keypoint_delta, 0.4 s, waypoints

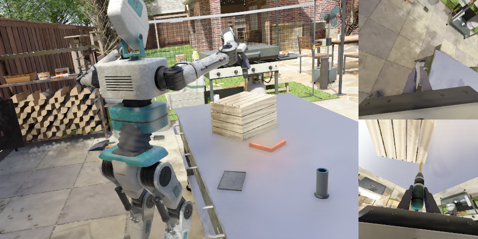R 385 273 1875, 44 82 37, -65 1 76, 34. L -324 312 2044, 18 87 46, 74 -43 52, 12. Base. Camera 1380, -3 29 96, 99 11 0

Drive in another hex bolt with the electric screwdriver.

R502508502477501528521500476 L501501501500500500500500500 B500500500
